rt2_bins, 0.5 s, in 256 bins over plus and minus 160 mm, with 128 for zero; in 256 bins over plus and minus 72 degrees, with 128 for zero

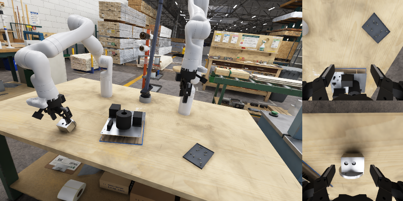R 606 -244 80, -27 0 -96, -1 -100 0, 81. L 383 310 239, 1 -1 -100, 96 28 0, 84. Camera 1110 328 501, -89 -22 -39, -28 95 10

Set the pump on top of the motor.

0 127 128 123 128 128 128 12 128 133 129 128 128 128 5
